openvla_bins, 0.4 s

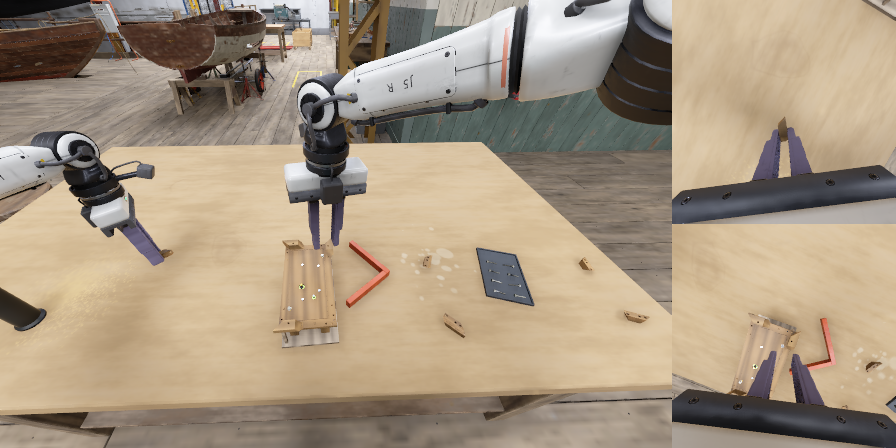R -21 32 489, -3 75 66, 96 -16 23, 28. L -425 76 565, 9 77 64, 59 47 -66, 14. Base. Camera 1251, 0 -73 -68

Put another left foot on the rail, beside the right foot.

119 132 113 122 79 99 56 154 134 112 121 183 140 18 128 128 128
